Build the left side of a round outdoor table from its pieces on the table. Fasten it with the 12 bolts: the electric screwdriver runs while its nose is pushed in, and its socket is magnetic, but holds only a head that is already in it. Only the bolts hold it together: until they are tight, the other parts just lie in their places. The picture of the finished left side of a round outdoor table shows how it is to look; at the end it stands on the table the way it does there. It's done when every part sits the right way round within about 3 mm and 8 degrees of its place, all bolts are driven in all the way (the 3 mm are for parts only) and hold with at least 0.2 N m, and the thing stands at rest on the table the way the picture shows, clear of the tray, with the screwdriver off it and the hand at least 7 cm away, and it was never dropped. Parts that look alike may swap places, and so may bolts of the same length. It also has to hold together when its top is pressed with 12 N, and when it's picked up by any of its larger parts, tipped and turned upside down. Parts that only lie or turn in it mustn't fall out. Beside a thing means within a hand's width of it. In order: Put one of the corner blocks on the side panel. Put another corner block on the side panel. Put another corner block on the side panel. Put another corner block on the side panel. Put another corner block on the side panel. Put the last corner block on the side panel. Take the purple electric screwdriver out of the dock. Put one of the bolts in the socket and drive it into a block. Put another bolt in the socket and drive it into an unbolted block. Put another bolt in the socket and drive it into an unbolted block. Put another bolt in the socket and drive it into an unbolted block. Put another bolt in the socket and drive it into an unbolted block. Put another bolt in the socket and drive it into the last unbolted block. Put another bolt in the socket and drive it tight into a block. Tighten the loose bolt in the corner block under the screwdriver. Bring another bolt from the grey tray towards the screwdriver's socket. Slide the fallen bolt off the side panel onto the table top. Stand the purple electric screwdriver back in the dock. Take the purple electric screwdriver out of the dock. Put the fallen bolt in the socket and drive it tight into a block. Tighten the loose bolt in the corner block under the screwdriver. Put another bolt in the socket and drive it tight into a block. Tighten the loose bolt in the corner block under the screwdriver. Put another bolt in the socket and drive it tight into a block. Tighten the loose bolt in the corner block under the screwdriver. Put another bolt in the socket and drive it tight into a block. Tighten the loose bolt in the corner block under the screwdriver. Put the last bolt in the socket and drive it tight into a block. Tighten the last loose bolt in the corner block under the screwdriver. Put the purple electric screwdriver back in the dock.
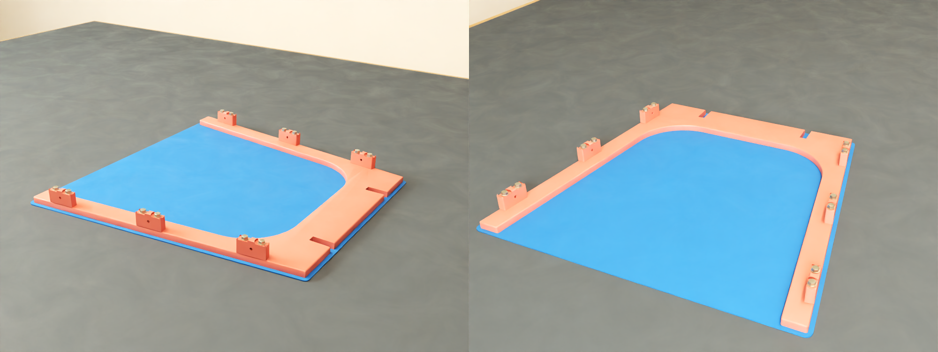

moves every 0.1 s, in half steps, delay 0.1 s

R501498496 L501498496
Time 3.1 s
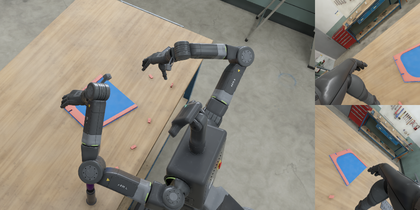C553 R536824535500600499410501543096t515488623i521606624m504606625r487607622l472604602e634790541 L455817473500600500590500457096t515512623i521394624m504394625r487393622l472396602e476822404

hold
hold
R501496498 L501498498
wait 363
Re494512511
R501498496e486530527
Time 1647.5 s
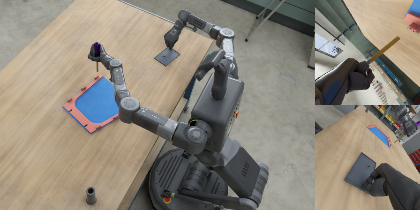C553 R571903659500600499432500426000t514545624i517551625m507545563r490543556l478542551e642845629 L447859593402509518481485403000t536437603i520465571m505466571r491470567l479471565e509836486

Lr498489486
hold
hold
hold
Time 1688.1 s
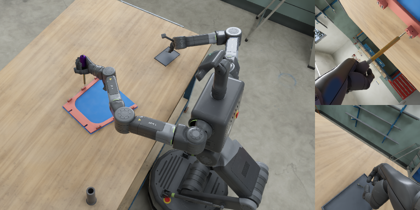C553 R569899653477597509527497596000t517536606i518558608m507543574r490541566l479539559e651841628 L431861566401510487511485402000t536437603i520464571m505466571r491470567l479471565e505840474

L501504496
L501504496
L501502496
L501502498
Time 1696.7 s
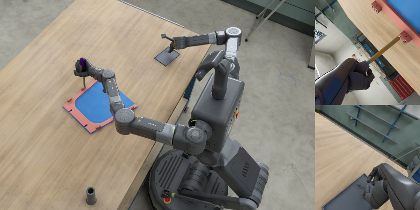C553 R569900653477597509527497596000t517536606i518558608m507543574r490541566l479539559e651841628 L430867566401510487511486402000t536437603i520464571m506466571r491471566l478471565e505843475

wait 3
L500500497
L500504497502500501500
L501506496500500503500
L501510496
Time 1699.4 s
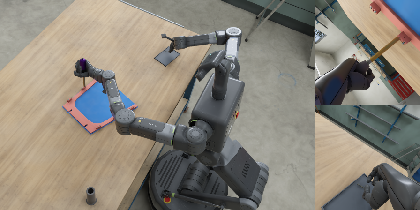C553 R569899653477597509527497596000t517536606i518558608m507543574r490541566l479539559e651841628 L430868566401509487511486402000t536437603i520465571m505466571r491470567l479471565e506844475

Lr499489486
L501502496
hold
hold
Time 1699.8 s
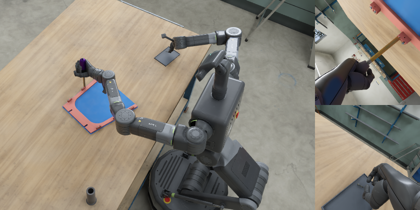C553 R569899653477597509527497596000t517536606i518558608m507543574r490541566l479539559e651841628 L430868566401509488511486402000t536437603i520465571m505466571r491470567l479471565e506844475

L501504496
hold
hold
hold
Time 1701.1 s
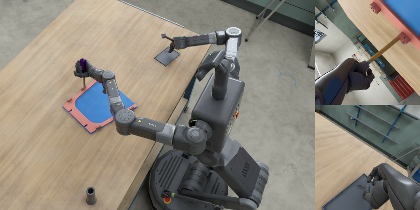C553 R569899653477597509527497596000t517536606i518558608m507543574r490541566l479539559e651841628 L430868566401509487511486402000t536437603i519465571m505466570r491470567l479471565e505845475

L499506494
L499508494
L499508494
Lr499489486
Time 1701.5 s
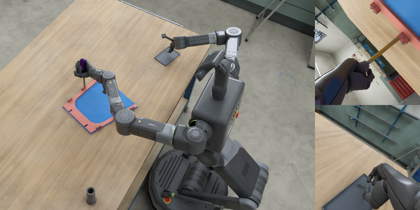C553 R569899653477597509527497596000t517536606i518558608m507543574r490541566l479539559e651841628 L430868566401509488511486402000t536437603i519465571m505466570r491470567l479471565e505845475

hold
hold
L501506496m501491487
L501508496
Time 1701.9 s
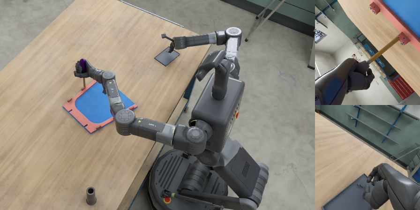C553 R569899653477597509527497596000t517536606i518558608m507543574r490541566l479539559e651841628 L430868566401509487511486402000t536437603i519465571m505466571r491471565l479471565e505845475

Lr499488488
hold
Li502492486
hold
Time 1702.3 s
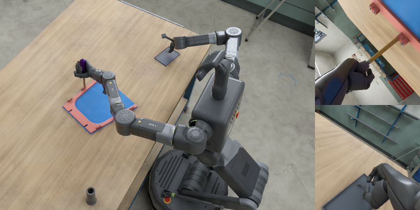C553 R569899653477597509527497596000t517536606i518558608m507543574r490541566l479539559e651841628 L430868566401509487511487402000t536437603i519465571m506466571r491471565l479471565e506845475

Lm500491487r499488489
L500508497
L501508496
hold
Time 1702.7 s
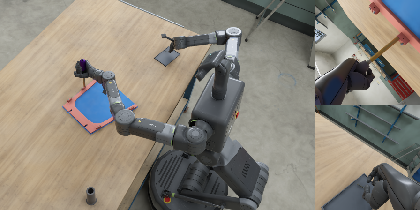C553 R569899653477597509527497596000t517536606i518558608m507543574r490541566l479539559e651841628 L430868566401509487511486402000t536437603i520465571m506466571r491471566l479471565e506845475

L501508496
hold
hold
L501508496r498488489
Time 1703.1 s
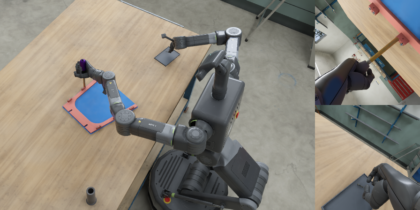C553 R569899653477597509527497596000t517536606i518558608m507543574r490541566l479539559e651841628 L430869566401509487511486402000t536437603i520465571m506466571r491471566l479471565e506845475

Lm499491488
Ll501490481
L501508496
Lr499488490
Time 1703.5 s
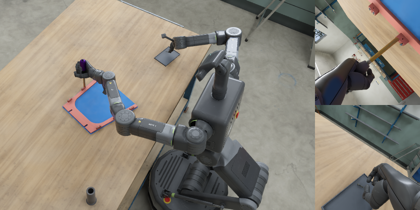C553 R569899653477597509527497596000t517536606i518558608m507543574r490541566l479539559e651841628 L431869566401509487511486402000t536437603i520465571m505466571r491471566l479471565e506845475

L499508494i501492486
Lm500491487
Lr499488489l500490482
hold
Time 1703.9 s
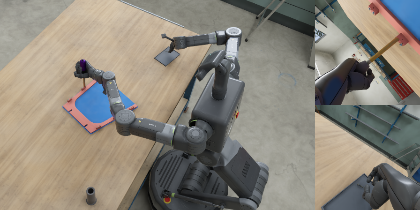C553 R569899653477597509527497596000t517536606i518558608m507543574r490541566l479539559e651841628 L430869566401509487512487402000t536437603i520465571m505466571r491470567l479471564e506846475

hold
L501508496
Lr499489488
hold
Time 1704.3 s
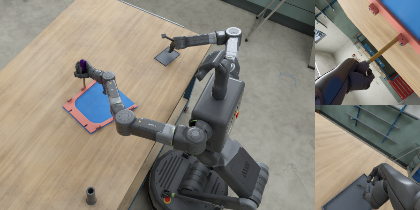C553 R569899653477597509527497596000t517536606i518558608m507543574r490541566l479539559e651841628 L430869566401509487511487402000t536437603i520465571m505466571r491470567l479471564e506846475

hold
Lr499489487
hold
hold
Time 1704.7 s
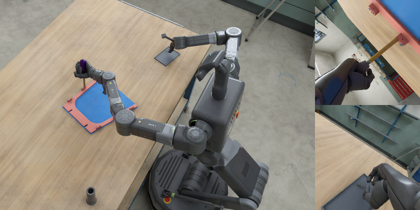C553 R569899653477597509527497596000t517536606i518558608m507543574r490541566l479539559e651841628 L431869566401509487511487402000t536437603i520465571m505466571r491470567l479471564e506846475

hold
hold
hold
Lm501491488
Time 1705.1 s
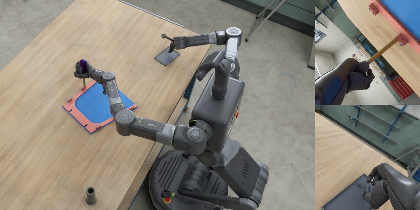C553 R569899653477597509527497596000t517536606i518558608m507543574r490541566l479539559e651841628 L431869566401509487511487402000t536437603i520465571m505466571r491470567l479471564e506846475

hold
hold
hold
Lr499489487
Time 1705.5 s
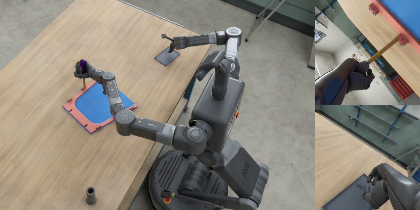C553 R569899653477597509527497596000t517536606i518558608m507543574r490541566l479539559e651841628 L430869566401509487511487402000t536437603i520465571m506466571r491470567l479471564e506846475

L501506496l499490483
L501502496499496502500m500491487
L502498494499494502500
L504494495499494502500r499489486
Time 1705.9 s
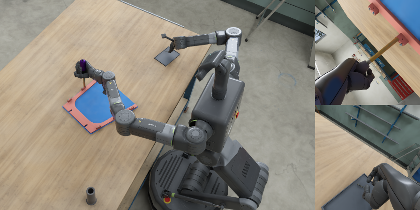C553 R569899653477597509527497596000t517536606i518558608m507543574r490541566l479539559e651841628 L430869565401510487512487402000t536437603i520465571m506466571r491470567l479471564e506845475

L504492495498496499500i501492485
L503492497
L503490500l500490483
L504488498m499491487
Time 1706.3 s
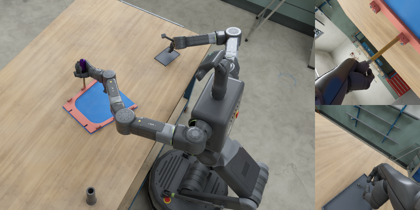C553 R569900653477597509527497596000t517536606i518558608m507543574r490541566l479539559e651841628 L430868565402510483515486402000t536437603i520465571m506466571r491471566l479471564e506845476

L504486498500500500500r498488488
L503486497
L500492497
hold
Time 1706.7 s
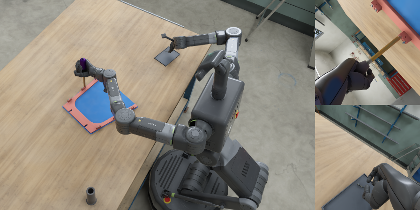C553 R569899653477597509527497596000t517536606i518558608m507543574r490541566l479539559e651841628 L431866565402509483515486402000t536437603i520465571m505466571r491471565l479471565e506844476

Lr499488489
hold
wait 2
Lm500491487
hold
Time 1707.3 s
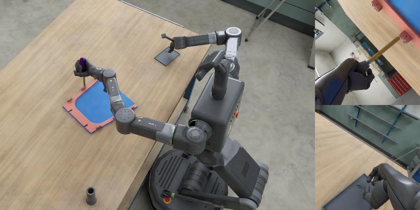C553 R569899653477597509527497596000t517536606i518558608m507543574r490541566l479539559e651841628 L431866565402509483515486402000t536437603i520465571m505466571r491471566l479471565e506844476

Lr498488489
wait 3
Lr499488490
hold
hold
L498494493
L494490488501504498500
L490488484501506498500m501491487l501490482
L490492484501506498500
